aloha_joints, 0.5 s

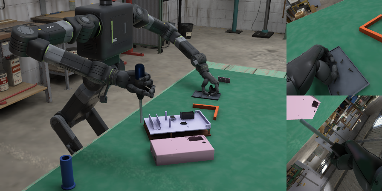R joints 59 96 -80 119 -45 -22 38, 488 -457 280, 87 -49 -8, 48 87 -12, 0, tips 16 48 122, 23 58 124, 5 52 124, -10 37 75, -22 36 73. L joints 30 64 -57 95 58 -27 39, 459 304 -2, 0 -36 -93, -100 1 0, 2, tips 18 -35 106, 18 -60 107, 6 -43 74, -10 -40 66, -21 -39 59. Torso joints 309. Base. Camera 1030 -1446 719, -46 81 -37, 87 49 -1
[0.521, 1.112, -0.992, 1.665, 1.011, -0.469, 0.681, 0.02, 0.018, -0.035, 0.106, 0.018, -0.060, 0.107, 0.006, -0.043, 0.074, -0.010, -0.040, 0.066, -0.021, -0.039, 0.059, 1.027, 1.669, -1.403, 2.076, -0.784, -0.385, 0.663, 0.00, 0.016, 0.048, 0.122, 0.023, 0.058, 0.124, 0.005, 0.052, 0.124, -0.010, 0.037, 0.075, -0.022, 0.036, 0.073, 0.309, 0.000, 0.000, 0.000]

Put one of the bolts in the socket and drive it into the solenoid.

[0.488, 1.103, -0.947, 1.664, 1.016, -0.486, 0.659, 0.00, 0.017, -0.039, 0.107, 0.018, -0.056, 0.108, 0.006, -0.043, 0.074, -0.010, -0.040, 0.066, -0.021, -0.039, 0.059, 1.027, 1.673, -1.394, 2.079, -0.761, -0.376, 0.648, 0.00, 0.016, 0.052, 0.121, 0.023, 0.057, 0.124, 0.005, 0.049, 0.123, -0.010, 0.041, 0.066, -0.021, 0.039, 0.060, 0.308, 0.000, 0.000, 0.000]
